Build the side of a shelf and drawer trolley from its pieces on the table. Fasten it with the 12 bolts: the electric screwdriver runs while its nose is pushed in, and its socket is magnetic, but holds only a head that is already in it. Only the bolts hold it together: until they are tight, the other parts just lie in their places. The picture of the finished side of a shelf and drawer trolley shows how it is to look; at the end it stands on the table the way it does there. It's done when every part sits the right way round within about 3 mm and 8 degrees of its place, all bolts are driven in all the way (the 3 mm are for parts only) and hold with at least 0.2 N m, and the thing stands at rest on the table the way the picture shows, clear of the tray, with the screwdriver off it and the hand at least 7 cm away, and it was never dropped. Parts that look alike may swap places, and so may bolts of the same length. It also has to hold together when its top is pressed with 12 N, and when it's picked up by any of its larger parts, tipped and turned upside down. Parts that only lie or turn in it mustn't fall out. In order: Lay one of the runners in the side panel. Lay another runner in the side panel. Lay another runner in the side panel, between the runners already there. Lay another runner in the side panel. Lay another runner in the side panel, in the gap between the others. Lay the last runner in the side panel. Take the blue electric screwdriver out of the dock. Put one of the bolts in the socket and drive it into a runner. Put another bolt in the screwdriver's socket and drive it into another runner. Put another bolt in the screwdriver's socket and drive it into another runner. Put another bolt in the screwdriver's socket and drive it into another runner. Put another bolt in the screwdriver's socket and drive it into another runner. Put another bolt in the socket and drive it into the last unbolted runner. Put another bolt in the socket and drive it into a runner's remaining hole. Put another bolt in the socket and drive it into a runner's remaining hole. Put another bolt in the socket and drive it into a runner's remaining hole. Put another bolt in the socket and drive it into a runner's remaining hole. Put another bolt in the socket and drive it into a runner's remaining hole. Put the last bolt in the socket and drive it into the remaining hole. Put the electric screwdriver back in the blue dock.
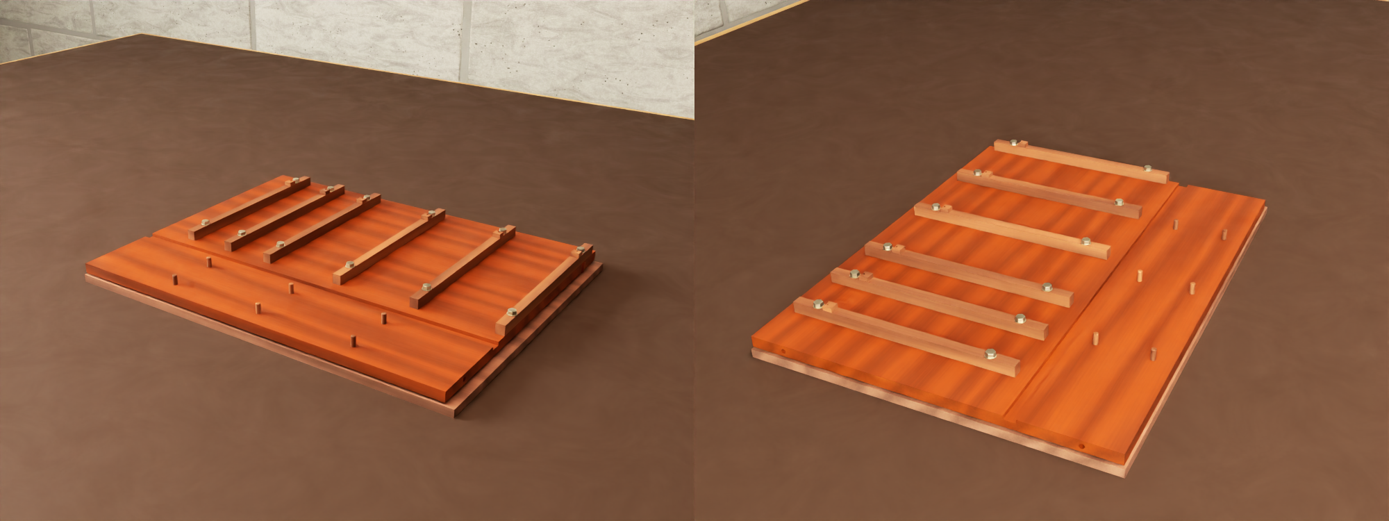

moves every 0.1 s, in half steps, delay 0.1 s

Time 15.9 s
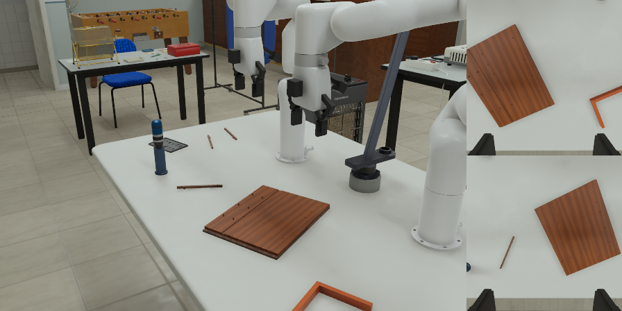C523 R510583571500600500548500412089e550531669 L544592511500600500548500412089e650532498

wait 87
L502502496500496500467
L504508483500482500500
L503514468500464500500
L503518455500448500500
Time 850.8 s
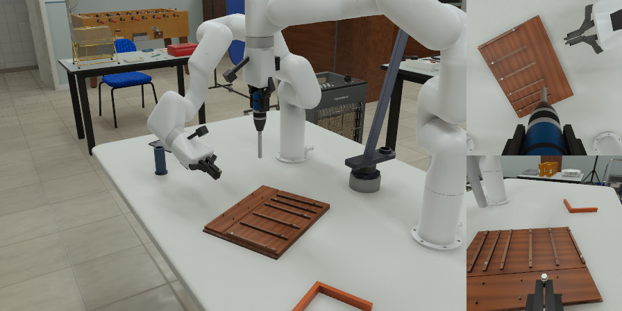C523 R483638554569539439434499425001e513546630 L514587553500600500452500588037e613532513

L400502508501500502500
L415516506
L437522505
L454516503
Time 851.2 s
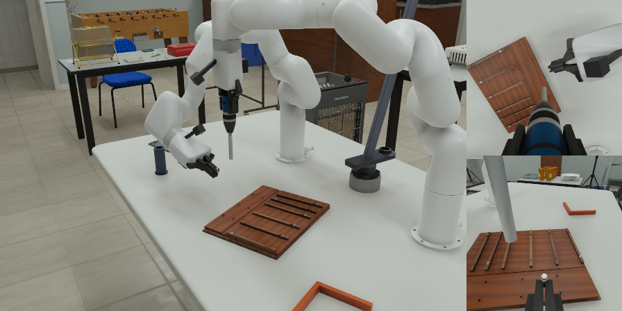C523 R482638555569538439434499425001e511546630 L493589554501600500452500588037e591542514

L474510501
L489502499
hold
hold
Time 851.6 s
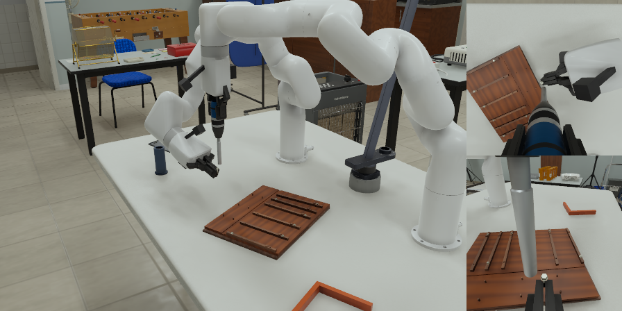C523 R482638555569538439434499425001e511546630 L487592555500600500452500588037e585547516

hold
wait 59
L500500497
L496506490
L494508484498500501500
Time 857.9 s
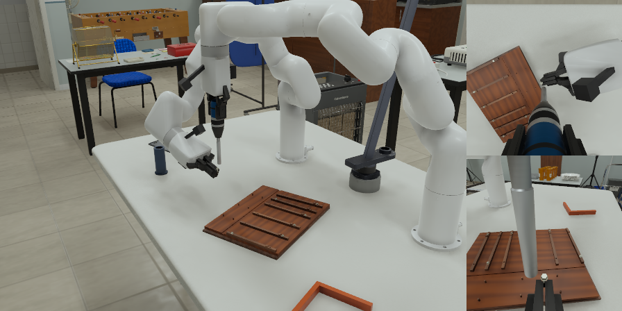C523 R482638555569538439434499425001e511546630 L487592555500600500452499588037e585547516

L494506487
R498498501
hold
hold
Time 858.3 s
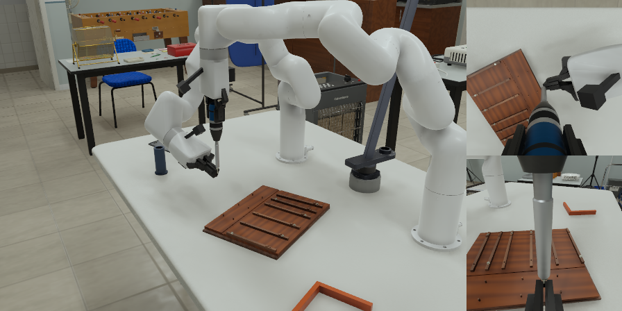C523 R482638555569538439434499425001e511546630 L486594553499600500452500588037e585546515

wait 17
L499498498
hold
hold
hold
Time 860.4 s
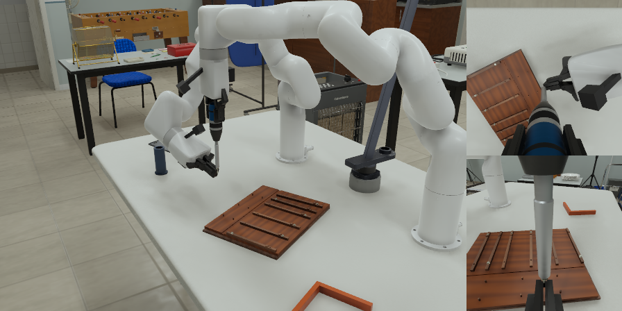C523 R482638555569538439434499425001e511546630 L486594552499600500452500588037e585546515

L498498501
hold
L500498500
hold
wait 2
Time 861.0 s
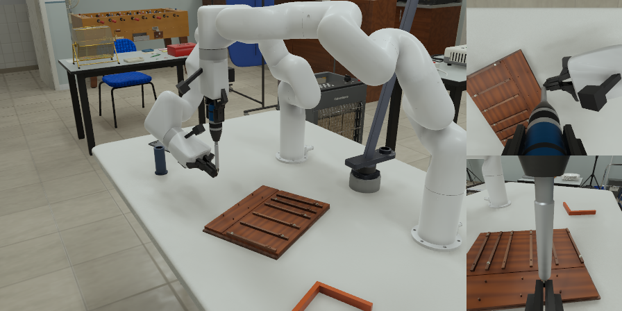C523 R482638555569538439434499425001e511546630 L485594552499600500452500588037e585547515

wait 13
L498498501500500497500
L496498501
hold
hold
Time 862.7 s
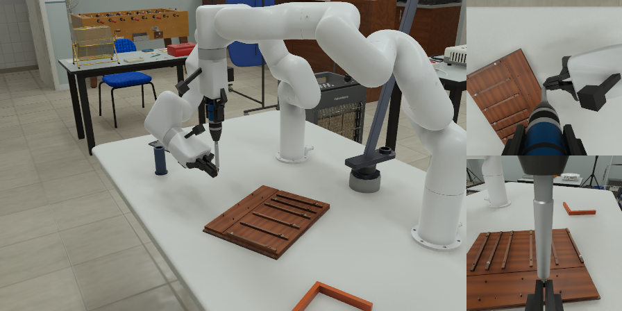C523 R482638555569538439434499425001e512546630 L485594553500600500452500588037e583548515

hold
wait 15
L500500500
L500502500
hold
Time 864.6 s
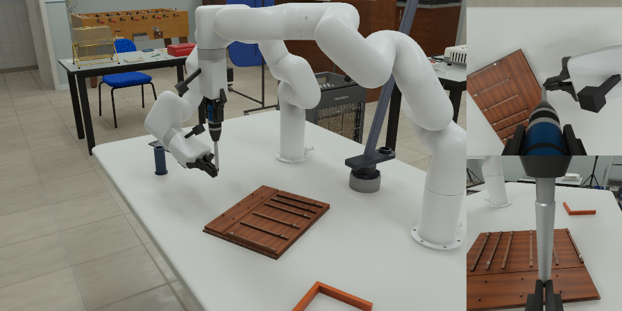C523 R482638555569538439434499425001e511546630 L485594553500600500452500588037e583548515

L502500499500506500500
L500500500500520500500
L500500500500534500500
L500500500499538498500
